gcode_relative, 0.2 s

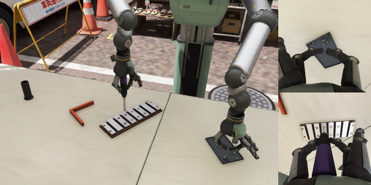R 570 -252 171, -4 -1 -100, -83 55 3, 21, tips 0 -22 144, 23 87 142, 0 17 145, -23 78 145. L 700 224 48, 6 3 -100, -3 -100 -3, 5, tips 0 12 129, 23 -102 129, 0 -11 131, -23 -102 129. Base. Camera 1503 81 808, -80 -23 -56, -28 96 1

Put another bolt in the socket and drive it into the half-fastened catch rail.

T1 G91 G1 X-0.1 Y0.2 Z-0.9 A0.0 B0.0 C0.0 S6.8
